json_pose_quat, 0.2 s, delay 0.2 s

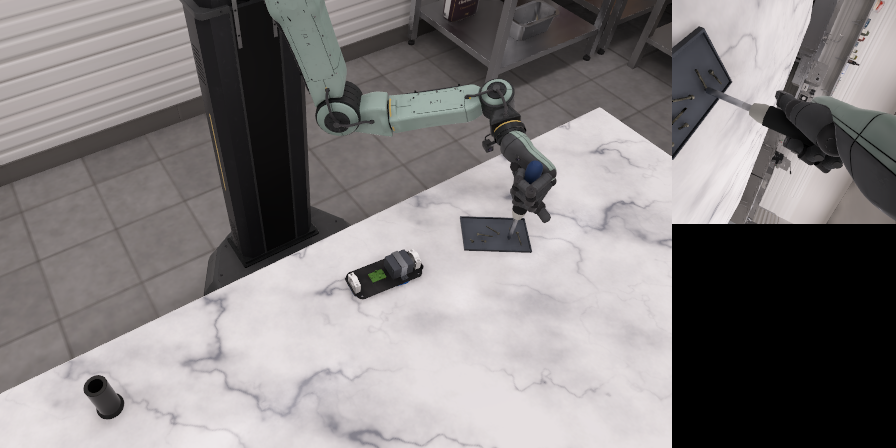R 574 235 145, 48 -81 -33, 86 52 -2, 0, tips 78 115 95, 28 40 88, 7 38 72, -14 38 65. Camera 1016 -461 996, -55 34 -76, 53 85 0
{"arm": {"position": [0.574, 0.235, 0.145], "rotation": [0.498, 0.397, 0.714, -0.291], "gripper": 0.000, "thumb": [0.078, 0.115, 0.095], "index": [0.028, 0.040, 0.088], "middle": [0.007, 0.038, 0.072], "ring": [-0.014, 0.038, 0.065]}}

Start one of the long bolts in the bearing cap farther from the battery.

{"arm": {"position": [0.570, 0.251, 0.145], "rotation": [0.522, 0.335, 0.745, -0.248], "thumb": [0.079, 0.114, 0.096], "index": [0.028, 0.040, 0.083], "middle": [0.006, 0.040, 0.069], "ring": [-0.015, 0.041, 0.061]}}
